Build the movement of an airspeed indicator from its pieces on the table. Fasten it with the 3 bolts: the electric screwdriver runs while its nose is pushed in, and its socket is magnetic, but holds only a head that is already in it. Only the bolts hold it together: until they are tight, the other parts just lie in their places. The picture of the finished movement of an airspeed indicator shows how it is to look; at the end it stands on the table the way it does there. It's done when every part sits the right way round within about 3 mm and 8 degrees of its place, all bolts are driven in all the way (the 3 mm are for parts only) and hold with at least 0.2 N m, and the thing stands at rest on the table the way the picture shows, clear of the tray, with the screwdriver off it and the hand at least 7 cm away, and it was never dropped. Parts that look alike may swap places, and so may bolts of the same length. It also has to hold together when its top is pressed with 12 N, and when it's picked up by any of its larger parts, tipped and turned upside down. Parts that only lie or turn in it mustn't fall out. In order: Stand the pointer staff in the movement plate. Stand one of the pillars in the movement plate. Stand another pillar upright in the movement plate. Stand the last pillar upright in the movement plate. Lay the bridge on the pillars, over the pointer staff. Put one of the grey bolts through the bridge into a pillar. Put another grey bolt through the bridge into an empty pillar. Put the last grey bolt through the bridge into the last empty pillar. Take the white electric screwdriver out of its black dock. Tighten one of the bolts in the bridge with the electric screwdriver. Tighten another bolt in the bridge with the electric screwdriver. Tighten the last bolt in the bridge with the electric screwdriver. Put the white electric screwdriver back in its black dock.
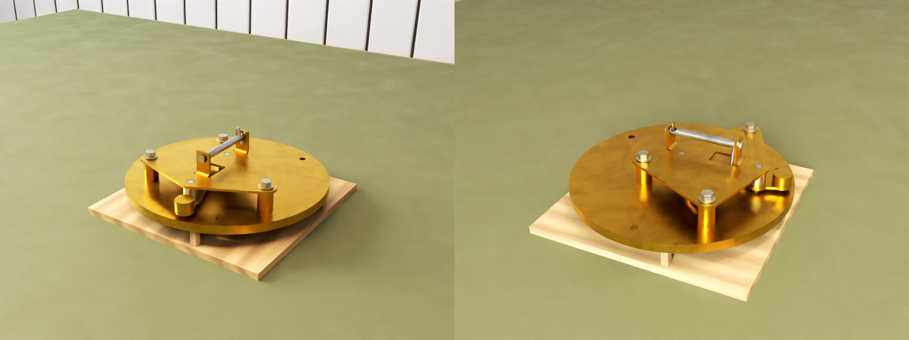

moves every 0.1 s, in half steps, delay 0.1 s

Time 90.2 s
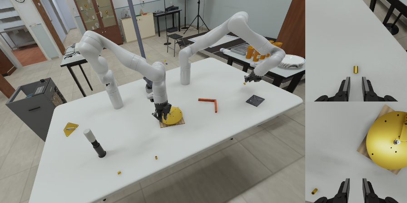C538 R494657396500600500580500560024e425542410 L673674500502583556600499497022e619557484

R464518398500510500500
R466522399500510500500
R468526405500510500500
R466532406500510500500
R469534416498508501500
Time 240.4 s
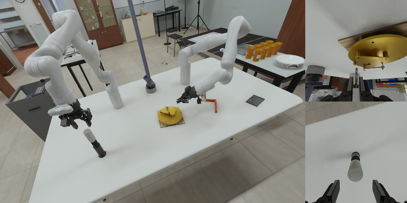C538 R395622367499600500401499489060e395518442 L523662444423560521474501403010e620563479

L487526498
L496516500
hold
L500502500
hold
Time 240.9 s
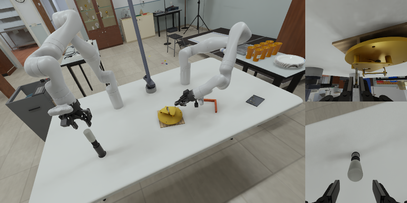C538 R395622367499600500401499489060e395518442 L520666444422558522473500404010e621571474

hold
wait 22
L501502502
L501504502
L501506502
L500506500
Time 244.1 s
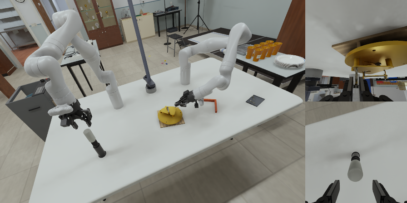C538 R395622367499600500401499489060e395518442 L520668444422559522473500404010e621572474

hold
L500502500
hold
L500502500
hold
L500504500
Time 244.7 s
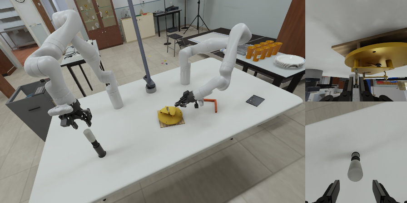C538 R395622367499600500401499489060e395518442 L520669444422559522473500404010e621572474

hold
L500504500
L500504500
L498506501
L500506500
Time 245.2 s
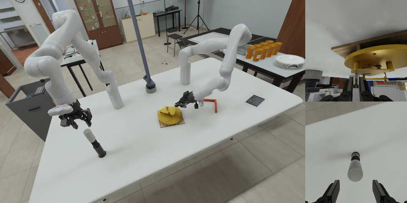C538 R395622367499600500401499489060e395518442 L520670444422559522473500404010e621573473

L501506502
L500508500
hold
L500506500
hold
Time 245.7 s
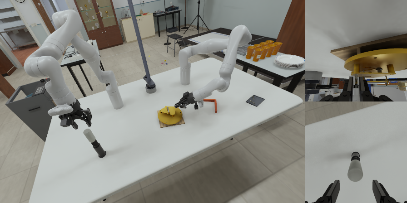C538 R395622367499600500401499489060e395518442 L520671444422558522473500404010e621574473

hold
L500502500
hold
hold
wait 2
Le531538510
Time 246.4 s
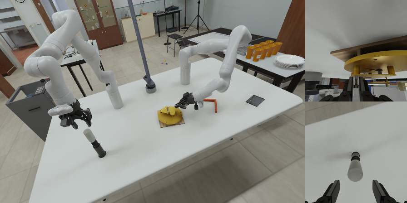C538 R395622367499600500401499489060e395518442 L520672444422559522473500404010e621575472

L500498500500500500514
L500500500500500500506
hold
hold
hold
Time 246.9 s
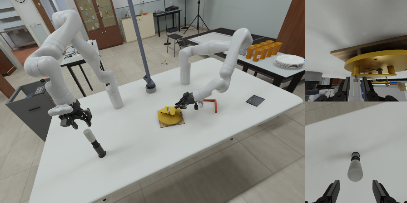C538 R395622367499600500401499489060e395518442 L520672444422559522473500404018e625579474

L502498499
L501494497
L504488495
L509482495
L513478495
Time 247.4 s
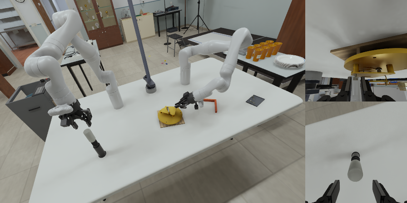C538 R395622367499600500401499489060e395518442 L520671443422559522473500404017e625579474

L513476495
L513478495
L510484497
L506490499
hold
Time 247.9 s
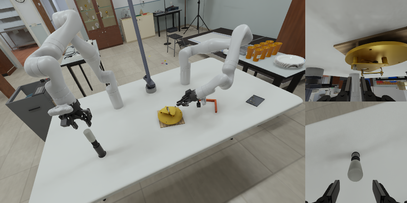C538 R395622367499600500401499489060e395518442 L524666442422559522473500404017e626575477

hold
hold
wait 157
L500500500500500500503
L507498500499502498500
L517496502500504496500
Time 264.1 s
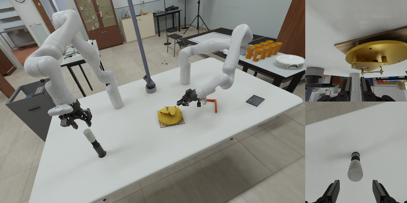C538 R395622367499600500401499489060e395518442 L524665442422559522473500404017e626575477

L539490503497506490500
L561488508494510482495
L583486507490514476500
L596486509491518473500
L606486510487518470506
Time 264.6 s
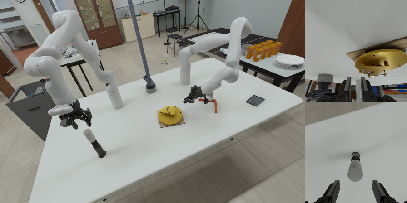C538 R395622367499600500401499489060e395518442 L539662444433570525465499406014e624566482

L608490511487520470500
L609494512487520470500
L612500513486520471500
L614498512483520471500
L615494514483520471500
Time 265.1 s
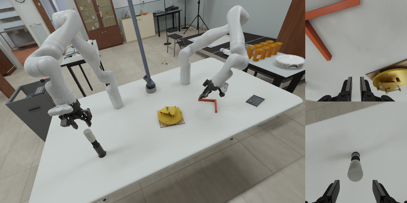C538 R395622367499600500401499489060e395518442 L567660447457587524449499414015e620552492

L612494513483520471500
L611500516481520472500
L609504512480520474500
L608506506479520475500
L609510503479520475500
